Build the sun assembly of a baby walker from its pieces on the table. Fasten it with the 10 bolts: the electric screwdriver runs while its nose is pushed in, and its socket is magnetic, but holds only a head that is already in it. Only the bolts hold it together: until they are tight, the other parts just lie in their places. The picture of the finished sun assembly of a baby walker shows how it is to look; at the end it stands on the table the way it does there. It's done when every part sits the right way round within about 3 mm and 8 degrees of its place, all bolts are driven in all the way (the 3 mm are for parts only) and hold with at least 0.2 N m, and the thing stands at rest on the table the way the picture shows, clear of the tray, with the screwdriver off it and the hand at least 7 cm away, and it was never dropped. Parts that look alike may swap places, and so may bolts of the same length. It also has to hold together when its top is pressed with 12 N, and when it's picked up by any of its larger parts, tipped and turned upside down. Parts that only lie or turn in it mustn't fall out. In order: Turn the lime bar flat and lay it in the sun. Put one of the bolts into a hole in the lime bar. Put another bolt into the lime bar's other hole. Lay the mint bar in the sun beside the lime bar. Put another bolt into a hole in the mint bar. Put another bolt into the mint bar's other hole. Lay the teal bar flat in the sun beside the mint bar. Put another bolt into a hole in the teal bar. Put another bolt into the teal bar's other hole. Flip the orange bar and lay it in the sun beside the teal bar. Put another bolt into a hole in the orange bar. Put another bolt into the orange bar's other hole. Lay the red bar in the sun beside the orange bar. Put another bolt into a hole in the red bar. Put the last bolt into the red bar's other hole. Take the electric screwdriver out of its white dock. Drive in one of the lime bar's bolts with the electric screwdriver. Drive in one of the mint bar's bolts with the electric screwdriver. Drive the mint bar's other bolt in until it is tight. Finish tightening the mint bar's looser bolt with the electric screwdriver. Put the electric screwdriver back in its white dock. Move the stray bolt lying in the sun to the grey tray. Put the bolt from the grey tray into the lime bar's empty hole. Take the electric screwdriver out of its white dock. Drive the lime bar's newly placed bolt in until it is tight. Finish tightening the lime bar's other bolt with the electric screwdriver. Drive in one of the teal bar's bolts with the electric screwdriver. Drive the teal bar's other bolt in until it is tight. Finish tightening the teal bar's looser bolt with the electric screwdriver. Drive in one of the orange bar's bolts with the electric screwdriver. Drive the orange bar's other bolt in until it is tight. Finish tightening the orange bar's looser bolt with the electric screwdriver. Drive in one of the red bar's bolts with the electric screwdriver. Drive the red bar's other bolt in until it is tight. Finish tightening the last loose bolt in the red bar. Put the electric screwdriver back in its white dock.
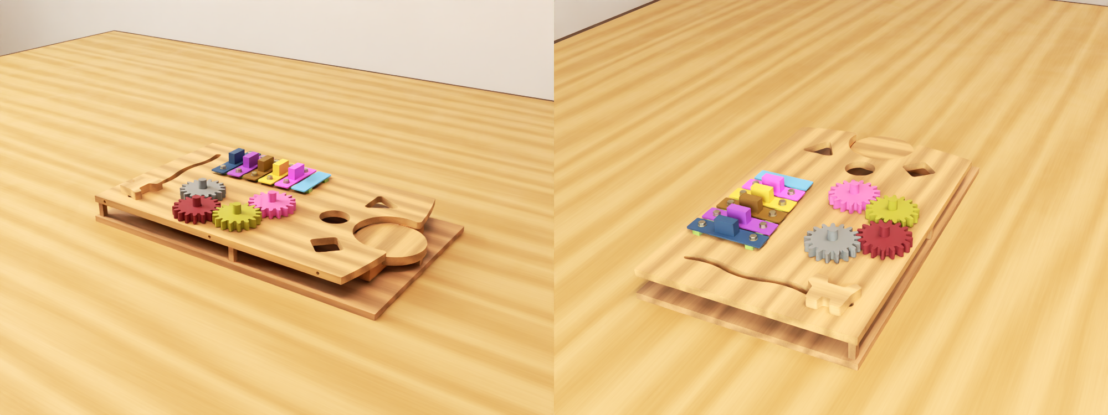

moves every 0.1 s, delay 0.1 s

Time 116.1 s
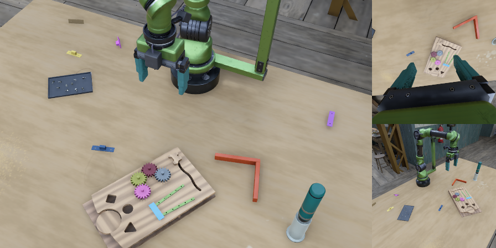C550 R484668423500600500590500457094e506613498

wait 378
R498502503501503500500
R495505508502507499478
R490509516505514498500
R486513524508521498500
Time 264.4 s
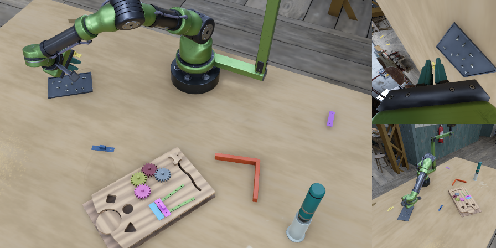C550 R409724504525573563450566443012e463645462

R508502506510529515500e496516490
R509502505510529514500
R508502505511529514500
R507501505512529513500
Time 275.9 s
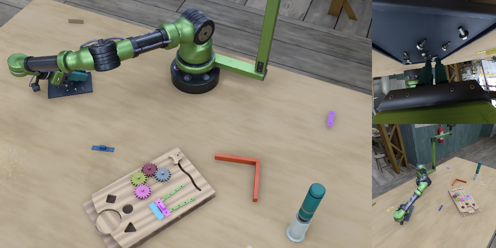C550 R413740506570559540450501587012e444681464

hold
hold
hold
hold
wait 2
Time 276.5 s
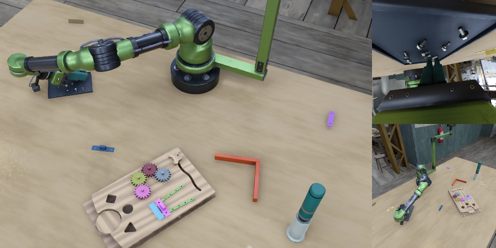C550 R413740506570559540450500587006e444681464

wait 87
R500499500
R501493500
R502485498500499500500
R504478489498496500500
R508475478496492499500
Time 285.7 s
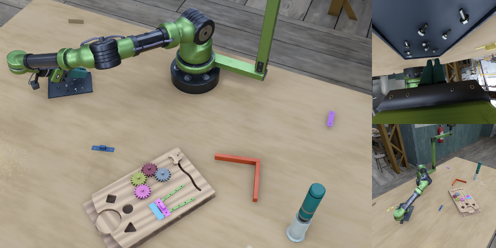C550 R414736505570559540449501586006e444679463

R513478468494487497500
R517483459492484496500
R520488455490482496500
R522493455488482496500
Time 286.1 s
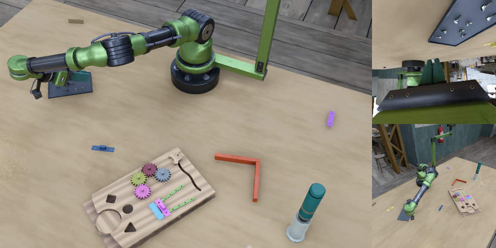C550 R420727490562562548432512572006e455668454

R523499455486483496500
R523503454485484496500
R523505454485484497500
R523505454485484498500
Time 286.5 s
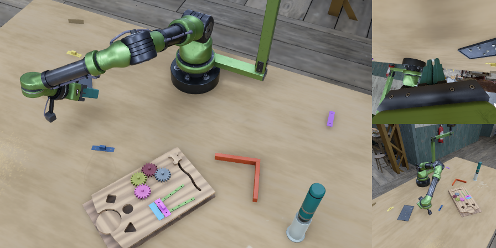C550 R429727472554568549418527551006e470659446

R523503452484484500500e533487492
R524502451483484500500
R524501452483483501500
R524500453483483502500
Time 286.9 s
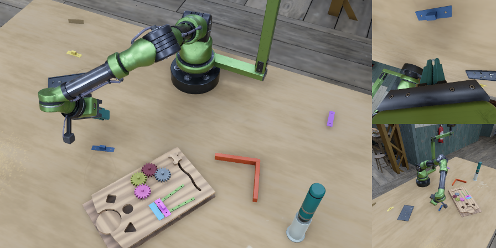C550 R439728450542580544409537521006e484653442

R525500453482484502500
R526500453482485502500
R525500451481486503500
R525499450481487503500
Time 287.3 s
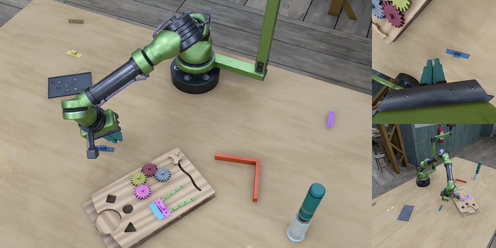C550 R451728426528592527407533483006e497646443

R524498451481487503500
R524499452480487504500
R525499452480488504500e521494504
R525499453481489505500
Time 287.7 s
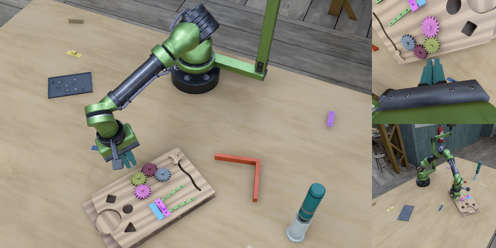C550 R462728404519598503412519457006e506642445

R522499459484491505500
R518500467487494504500
R511504480491496502500
R506507490495498501500
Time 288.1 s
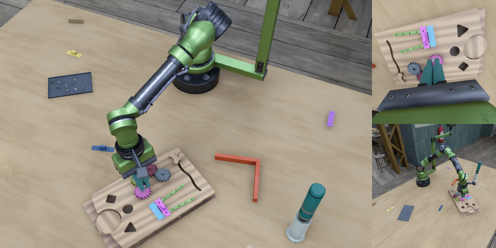C550 R471728387513598483417502444006e514641446

R503506496
R502504499
R500502500
hold
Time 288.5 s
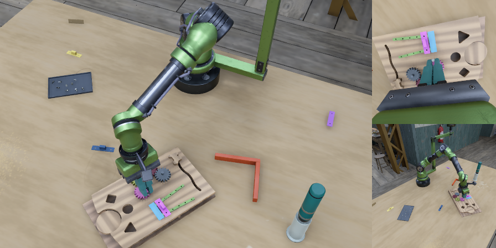C550 R472730386513597481418500443006e515642446

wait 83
R501500500
R504498499
R508497497
R512499496500501500500
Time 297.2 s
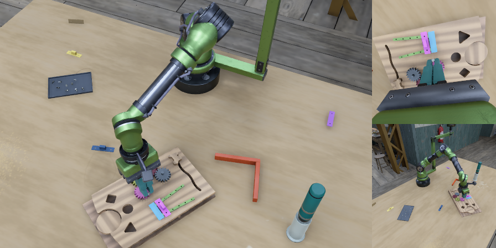C550 R472730386513597481418500443006e515642446

R512502497
R509503498
R505502498
hold
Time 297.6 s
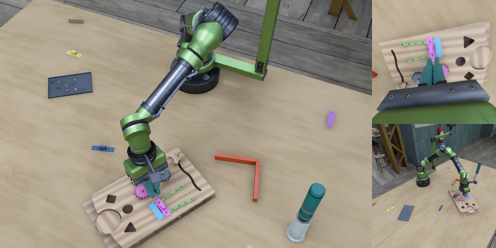C550 R477730384513597481417500444006e518642446

R501500500
hold
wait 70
R500502499
R501506497
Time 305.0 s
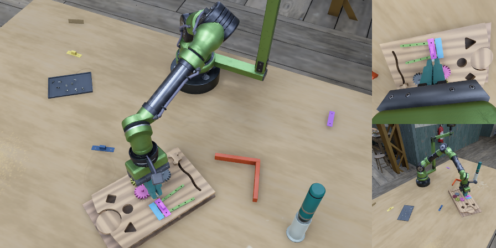C550 R478730384513597481417500444006e518642446

R502509497
R502508498
R501507499
R501505500
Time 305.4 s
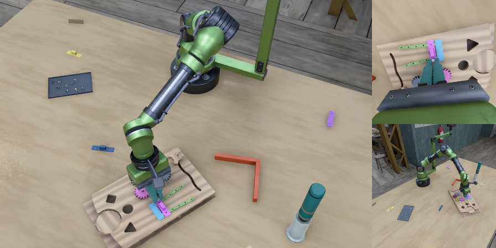C550 R478733383513597481417500444006e518643445

R500504500
R500503500
R500502500
hold
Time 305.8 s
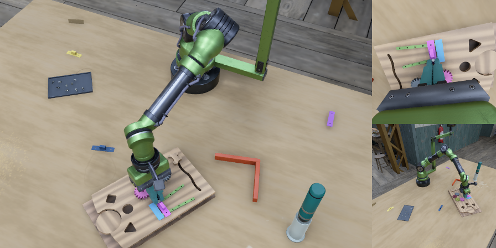C550 R479735383513597481417500444006e518644444

hold
hold
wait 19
R500500500500500500514
R500500500500500500504
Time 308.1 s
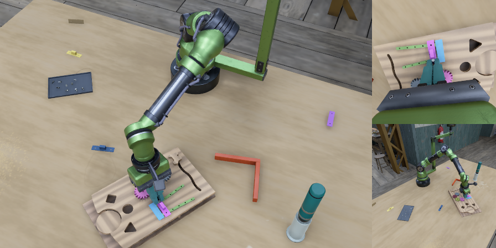C550 R479736383513597481417500444006e518644444

hold
hold
hold
hold
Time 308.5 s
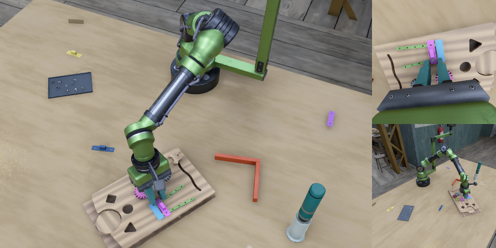C550 R479736383513597481417500444014e518644444

hold
hold
hold
hold
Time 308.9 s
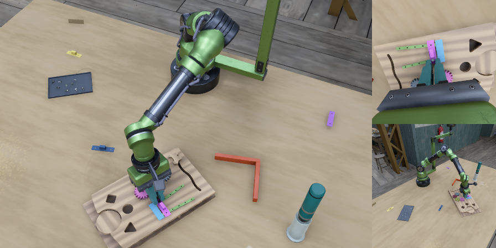C550 R479736383513597481417500444010e518644444

hold
hold
hold
hold
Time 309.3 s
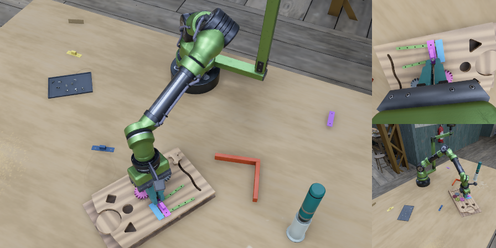C550 R479736383513597481417500444010e518644444

hold
hold
hold
hold
